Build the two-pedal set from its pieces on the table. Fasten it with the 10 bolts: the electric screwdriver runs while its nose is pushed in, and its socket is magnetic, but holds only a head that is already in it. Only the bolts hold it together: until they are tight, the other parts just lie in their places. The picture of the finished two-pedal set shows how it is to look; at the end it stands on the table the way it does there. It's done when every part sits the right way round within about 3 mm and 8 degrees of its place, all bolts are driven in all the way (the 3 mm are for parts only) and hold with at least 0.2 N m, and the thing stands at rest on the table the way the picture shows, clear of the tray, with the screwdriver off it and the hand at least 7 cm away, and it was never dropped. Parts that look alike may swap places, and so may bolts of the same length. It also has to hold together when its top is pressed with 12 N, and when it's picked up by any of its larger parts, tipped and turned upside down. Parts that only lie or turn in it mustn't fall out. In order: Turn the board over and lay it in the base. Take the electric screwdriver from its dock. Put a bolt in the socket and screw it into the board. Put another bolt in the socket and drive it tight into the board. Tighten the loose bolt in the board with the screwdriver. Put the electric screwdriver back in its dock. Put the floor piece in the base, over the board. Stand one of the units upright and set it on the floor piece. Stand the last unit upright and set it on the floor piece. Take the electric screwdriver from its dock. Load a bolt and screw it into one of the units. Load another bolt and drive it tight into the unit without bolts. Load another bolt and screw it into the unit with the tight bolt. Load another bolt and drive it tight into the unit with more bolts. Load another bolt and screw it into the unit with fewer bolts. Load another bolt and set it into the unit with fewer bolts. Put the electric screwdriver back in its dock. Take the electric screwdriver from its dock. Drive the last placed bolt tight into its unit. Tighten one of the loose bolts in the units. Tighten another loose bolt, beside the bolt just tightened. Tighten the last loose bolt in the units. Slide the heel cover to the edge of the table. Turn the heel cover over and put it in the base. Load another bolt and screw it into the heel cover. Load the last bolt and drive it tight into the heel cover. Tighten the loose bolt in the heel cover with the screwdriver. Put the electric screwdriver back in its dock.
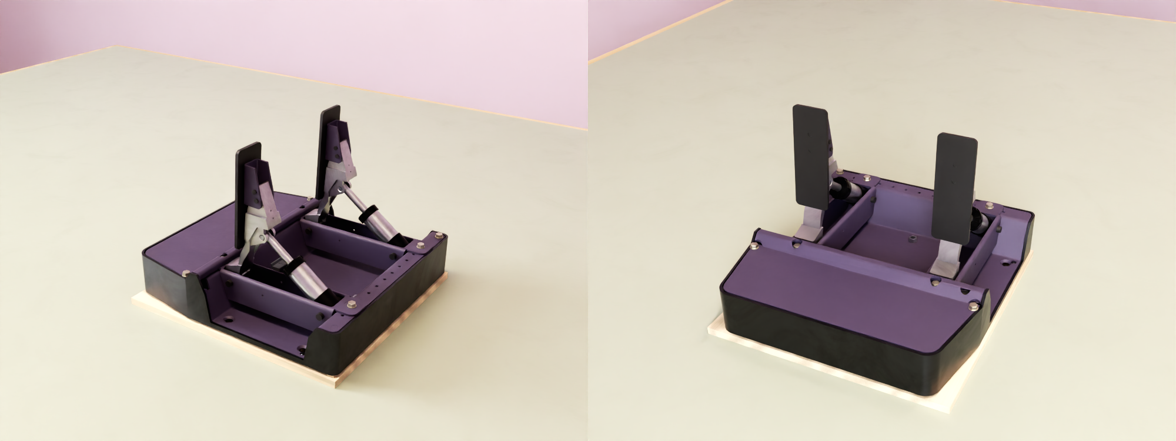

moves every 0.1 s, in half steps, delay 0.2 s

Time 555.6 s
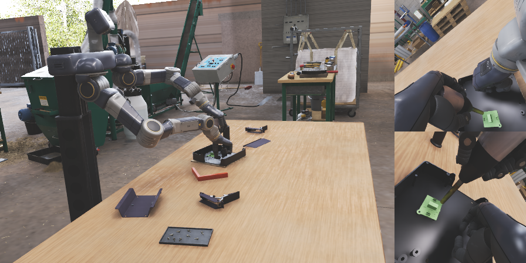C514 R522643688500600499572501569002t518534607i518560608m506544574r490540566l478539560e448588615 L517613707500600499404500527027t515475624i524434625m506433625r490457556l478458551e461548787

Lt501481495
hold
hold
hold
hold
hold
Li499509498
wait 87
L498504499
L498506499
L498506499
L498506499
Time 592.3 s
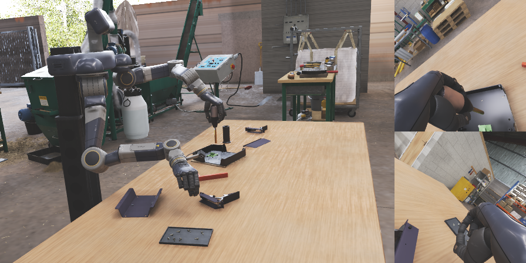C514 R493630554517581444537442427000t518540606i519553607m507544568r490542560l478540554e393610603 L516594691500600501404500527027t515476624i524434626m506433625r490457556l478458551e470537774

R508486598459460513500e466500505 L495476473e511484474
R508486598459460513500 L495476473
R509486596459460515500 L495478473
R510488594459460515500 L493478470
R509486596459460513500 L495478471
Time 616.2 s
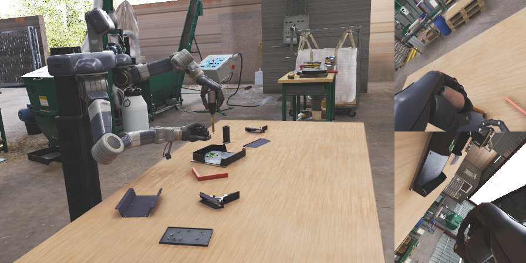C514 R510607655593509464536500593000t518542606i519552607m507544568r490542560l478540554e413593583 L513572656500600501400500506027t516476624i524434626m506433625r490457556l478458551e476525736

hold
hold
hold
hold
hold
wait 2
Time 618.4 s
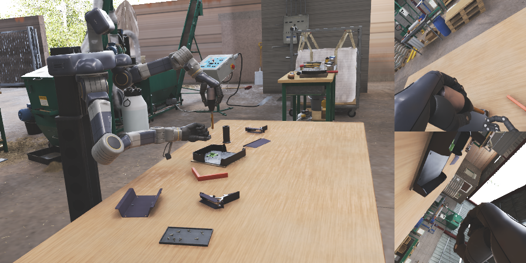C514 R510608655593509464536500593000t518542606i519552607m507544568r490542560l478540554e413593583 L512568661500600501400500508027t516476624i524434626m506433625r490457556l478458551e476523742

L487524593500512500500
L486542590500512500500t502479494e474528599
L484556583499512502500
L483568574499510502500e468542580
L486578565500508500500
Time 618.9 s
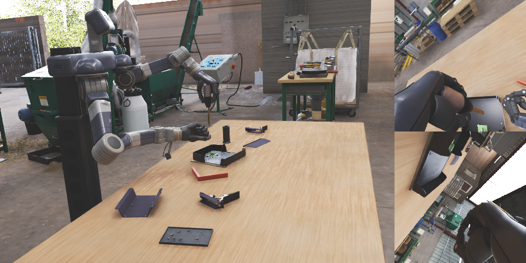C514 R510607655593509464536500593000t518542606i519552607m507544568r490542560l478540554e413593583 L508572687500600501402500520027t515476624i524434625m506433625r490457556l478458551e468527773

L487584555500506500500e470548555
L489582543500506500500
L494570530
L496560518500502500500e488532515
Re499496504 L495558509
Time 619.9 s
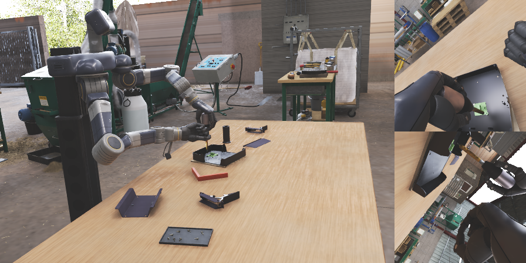C514 R510607656593509464536500593000t518542606i519552607m507544568r490542560l478540554e413594583 L505607704500600500404500527027t515476624i524434625m506433625r490457556l478458551e460545788

hold
hold
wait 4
R502502507506502508500i500500501m500500501r500499501l501500501
R505508516512506519500t500498501i500502501m500500502r500500502l500500502
R509512530521510531500t500493501i499507501r500500502l500500503 Lt502479494
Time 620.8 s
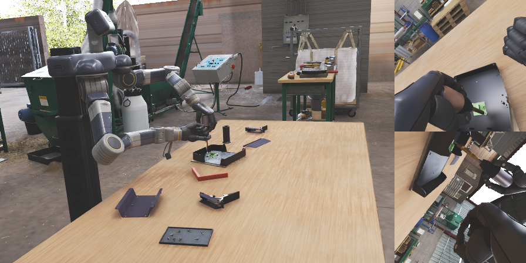C514 R510607656593509464536500593000t518542606i519552607m507544568r490542560l478540554e413594583 L505608704500600500404500527027t516476624i524434625m506433625r490457556l478458551e460546788

R513518541527512539500m500500502r500500502
R516522546530512547500i499505500m500500502r500500502e567488538
R518524546536514550500m500500502r500500502l500500502
R518526546536514550500m500500502r500500502
R518528544536514550500m499500502
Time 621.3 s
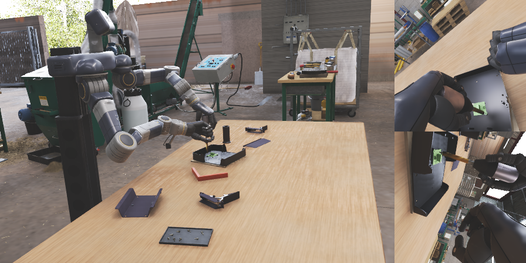C514 R513613664581544461546494589001t518535606i518559608m507544571r490541563l478540557e426593590 L505608704500600500404500527027t516476624i524434625m506433625r490457556l478458551e460545788

R518526544536514550500r500499502l501499501e557476537
R519528543536514550500m500500502
R522528541536514550500
R522528539534514550500m500500501
R521526537531512545500
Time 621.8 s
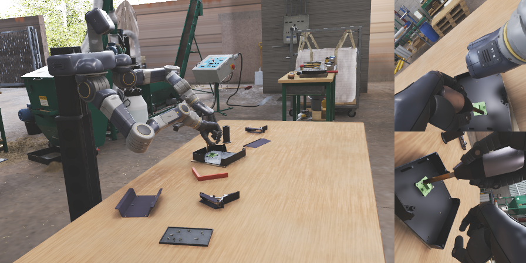C514 R517623677544586474561493579002t518534607i518560608m506543573r490541566l479539560e441588601 L505608704500600500404500527027t516476624i524434625m506433625r490457556l478458551e460545788

R519526532529512540500
R511530523522510529500
R504538514513506517500
R499544504507502509500
R498548499e495510509
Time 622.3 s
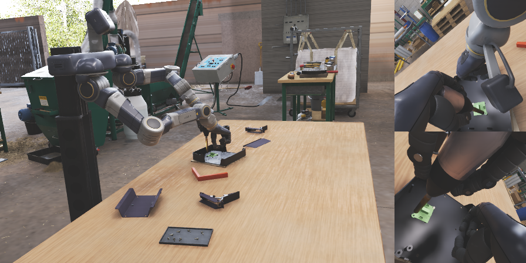C514 R522631687504600496572500570002t518534607i518560608m506543574r490540566l479539560e449585612 L505609704500600500404500527027t516476624i524434625m506433625r490457556l478458551e460545788

R496540499 Le499510502
R496528499
R496516499
hold
hold
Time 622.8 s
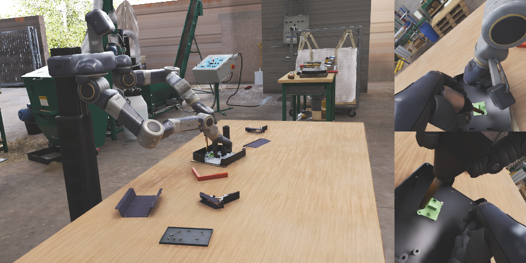C514 R522643688500600499572501569002t518534607i518560608m506543574r490540566l479539560e448589614 L505609704500600500404500527027t516476624i524434625m506433625r490457556l478458551e460547788

hold
hold
hold
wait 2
R498498499
hold
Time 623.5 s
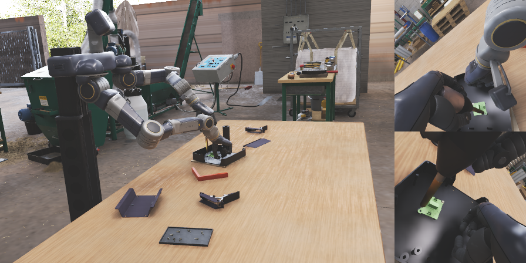C514 R521643688500600499572501569002t518534607i518560608m506543574r490540566l479539560e448589614 L505608704500600500404500527027t516476624i524434625m506433625r490457556l478458551e460547788

hold
hold
hold
hold
hold
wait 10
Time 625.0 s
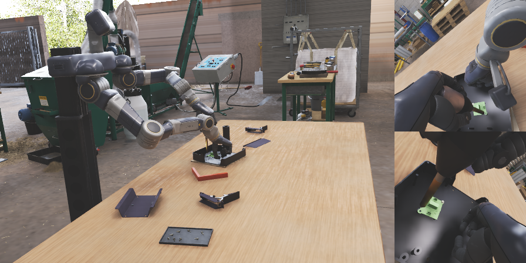C514 R522643688500600499572501569002t518534607i518560608m506543574r490540566l479539560e448589614 L505608704500600500404500527027t516476624i524434625m506433625r490457556l478458551e460547788

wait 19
Lm500508497
hold
hold
hold
hold
hold
hold
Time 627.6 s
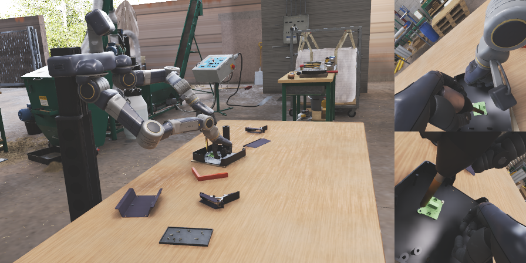C514 R522643688500600499572501569002t518534607i518560608m506543574r490540566l479539560e448589614 L505608704500600500404500527027t516476624i524434625m506433625r490457556l478458551e460547788

hold
Li497511497
hold
hold
hold
hold
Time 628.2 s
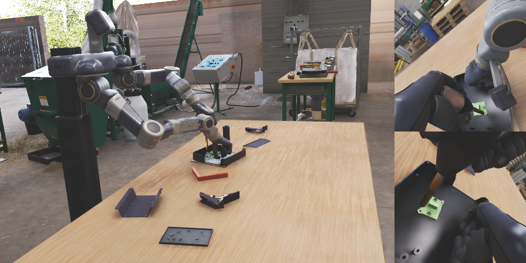C514 R522643688500600499572501569002t518534607i518560608m506543574r490540566l479539560e448589614 L505608704500600500404500527027t516476624i523434626m506433625r490457556l478458551e460547788

Lt501479494
hold
hold
hold
hold
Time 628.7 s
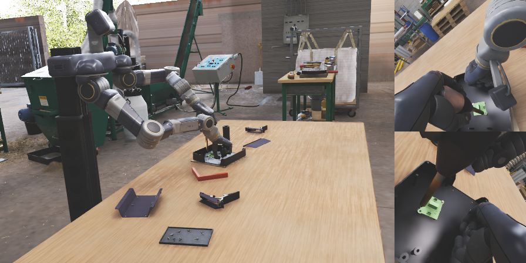C514 R522643688500600499572501569002t518534607i518560608m506543574r490540566l479539560e448589614 L505608704500600500404500527027t515476624i523434626m506433625r490457556l478458551e460547788

hold
Li499511497
hold
hold
hold
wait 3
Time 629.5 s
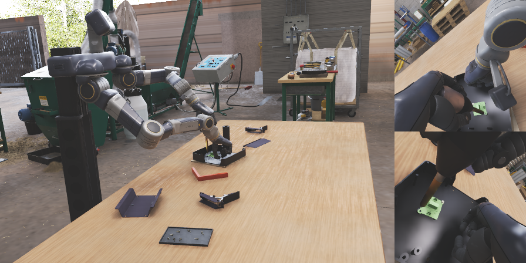C514 R522643688500600499572501569002t518534607i518560608m506543574r490540566l479539560e448589614 L505608704500600500404500527027t515476624i524434626m506433625r490457556l478458551e460547788

hold
hold
hold
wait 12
Lt502479494
hold
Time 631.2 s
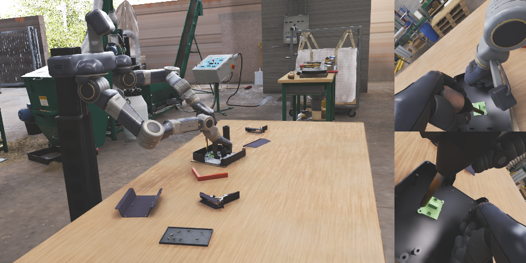C514 R522643688500600499572501569002t518534607i518560608m506543574r490540566l479539560e448589614 L505608704500600500404500527027t515476624i524434626m506433625r490457556l478458551e460547788

hold
hold
hold
hold
hold
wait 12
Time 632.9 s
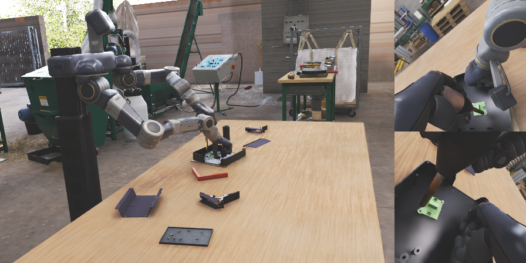C514 R522643688500600499572501569002t518534607i518560608m506543574r490540566l479539560e448589614 L505608704500600500404500527027t515476624i524434626m506433625r490457556l478458551e460547788

hold
hold
hold
hold
hold
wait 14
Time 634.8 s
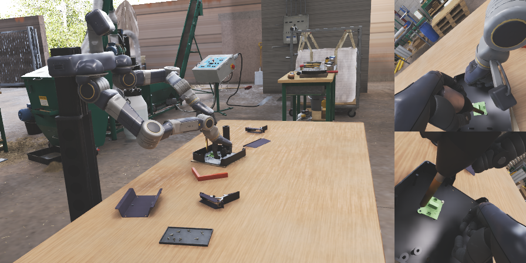C514 R522643688500600499572501569002t518534607i518560608m506543574r490540566l479539560e448589614 L505608704500600500404500527027t515476624i524434626m506433625r490457556l478458551e460547788

hold
L499500497
L498506495
L498508495
L499506497
L498504499
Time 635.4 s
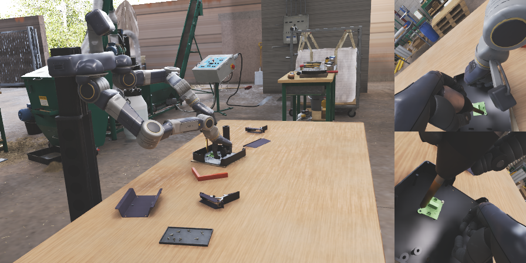C514 R522643688500600499572501569002t518534607i518560608m506543574r490540566l479539560e448589614 L505610704500600500404500527027t515476624i524434626m506433625r490457556l478458551e461548787

L498504499
L498504499
L498502499
L496500499
L496500499
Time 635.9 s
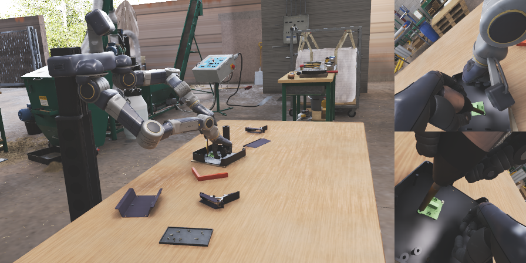C514 R522643688500600499572501569002t518534607i518560608m506543574r490540566l479539560e448589614 L505612704500600500404500527027t515476624i524434626m506433625r490457556l478458551e461549787

hold
L498498499
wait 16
L496498501
L497500501
L497500501
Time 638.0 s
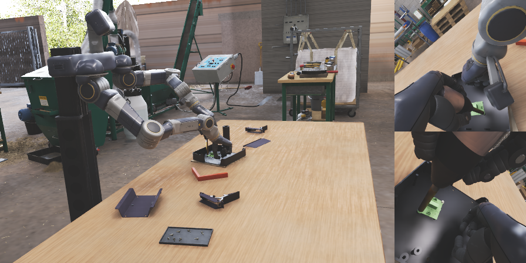C514 R522643688500600499572501569002t518534607i518560608m506543574r490540566l479539560e448589614 L505612704500600500404500527027t515476624i524434626m506433625r490457556l478458551e460549787

L497500501
L497500503
hold
hold
L496498501
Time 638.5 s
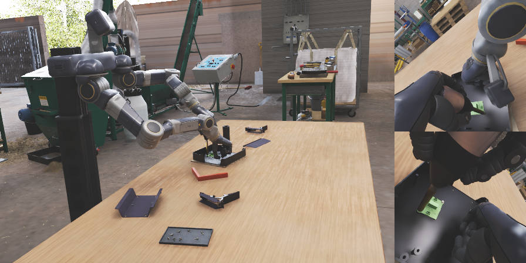C514 R521643688500600499572501569002t518534607i518560608m506543574r490540566l479539560e448589614 L505613704500600500404500527027t516475624i524434626m506433625r490457556l478458551e460550788

hold
L498500499
L499500497
hold
hold
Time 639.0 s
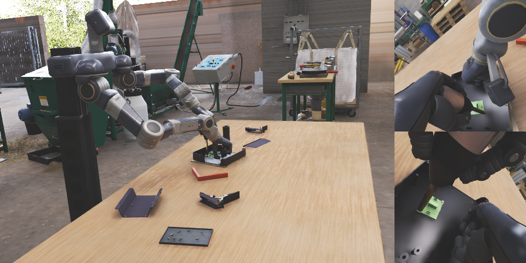C514 R521643688500600499572501569002t518534607i518560608m506543574r490540566l479539560e448589614 L505613704500600500404500527027t516475624i524434626m506433625r490457556l478458551e460550788

hold
hold
hold
hold
hold
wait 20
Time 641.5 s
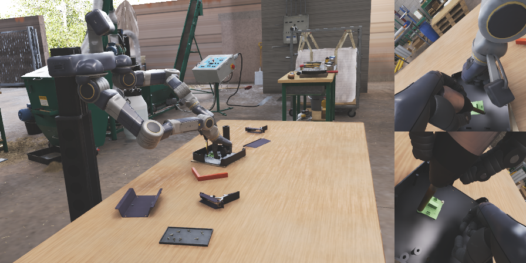C514 R521643688500600499572501569002t518534607i518560608m506543574r490540566l479539560e448589614 L505613704500600500404500527027t516475624i524434626m506433625r490457556l478458551e460550788

hold
hold
hold
hold
hold
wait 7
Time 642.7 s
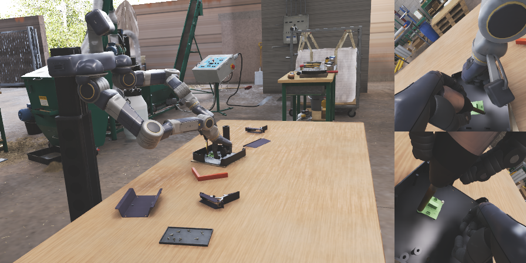C514 R521643688500600499572501569002t518534607i518560608m506543574r490540566l479539560e448589614 L505613704500600500404500527027t516475624i524434626m506433625r490457556l478458551e460550788

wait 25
Li499510497
Lm499508497
hold
hold
hold
hold
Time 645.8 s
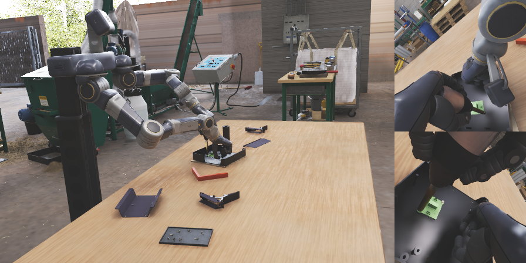C514 R521643688500600499572501569002t518534607i518560608m506543574r490540566l479539560e448589614 L505613704500600500404500527026t516475624i525434625m505434625r490457556l478458551e460550788

hold
hold
hold
hold
hold
hold
hold
hold
hold
hold
hold
Li498510497
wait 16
Lm501508497
hold
hold
hold
hold
hold
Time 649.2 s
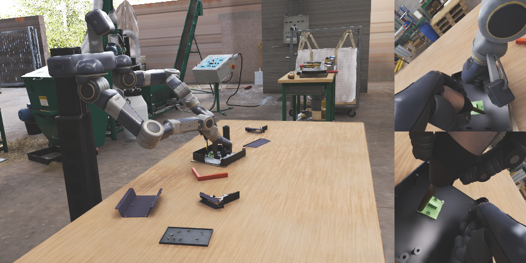C514 R521643688500600499572501569002t518534607i518560608m506543574r490540566l479539560e448589614 L505613704500600500404500527027t516475624i525434625m507433625r490457556l478458551e460550788

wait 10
Lt503473491i497514496m499511496
L498502499t504463485i497519494m499516493
L498504499t504463484
L498506499t504462484i497520493m499517493
L498508499i496520493
L498508499
L498508499
